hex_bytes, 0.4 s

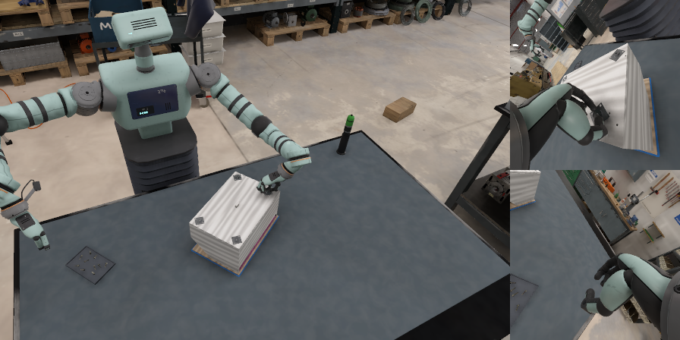R -566 879 581, 0 100 0, 71 0 -70, 12, tips 14 23 91, 14 57 91, 6 37 62. L 101 982 908, 0 100 0, 97 0 24, 5, tips 15 -27 90, 15 -52 91, 6 -38 53. Base. Camera 1151, 4 69 72, 100 -5 0

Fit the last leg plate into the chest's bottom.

8048027FF800800800DAF80080080080080080080080080081B8B881F804802780FFF800800800800800800800800800800800800
